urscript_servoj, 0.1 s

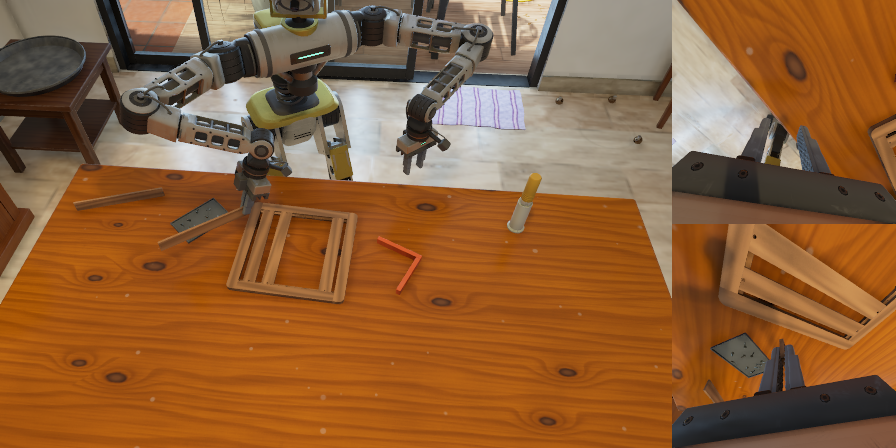R joints 105 60 -121 130 -105 89 -26, 337 -296 105, 4 -34 -94, 99 10 0, 5. L joints 90 53 -100 118 -95 81 -105, 383 197 101, 0 0 -100, 18 -98 0, 38. Torso joints 368. Base. Camera 1299 -472 1171, -58 27 -77, 42 91 0
servoj([1.8407, 1.0485, -2.1197, 2.2617, -1.8269, 1.5536, -0.4556]) # right
rq_move(243) # right
servoj([1.5644, 0.9225, -1.7487, 2.0508, -1.6579, 1.4144, -1.8283]) # left
rq_move(166) # left
set_torso([0.368])
set_base([0.000, 0.000, 0.0000])

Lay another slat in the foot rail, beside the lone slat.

servoj([1.8423, 1.0629, -2.1231, 2.2687, -1.8318, 1.5564, -0.4538]) # right
rq_move(254) # right
servoj([1.5637, 0.9058, -1.7466, 2.0410, -1.6562, 1.4157, -1.8303]) # left
set_base([0.000, 0.000, -0.0133])
